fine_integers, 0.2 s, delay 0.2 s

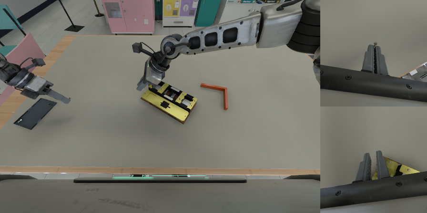R 445 83 112, 0 59 -81, 100 0 0, 12. L 392 392 82, 1 -44 -90, -34 -85 41, 2. Base. Head 0 57. Camera 110 0 470, 55 0 -84, 0 -100 0
44510,8349,11158,-18652,-18575,-6004,1237,39236,39208,8245,26548,-4564,1133,203,0,0,0,-1,9939

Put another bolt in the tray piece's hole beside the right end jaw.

44209,17028,12405,-18189,-18147,-6576,1237,42048,31467,9399,22106,-12735,4329,339,-9,-8,0,-1,9936
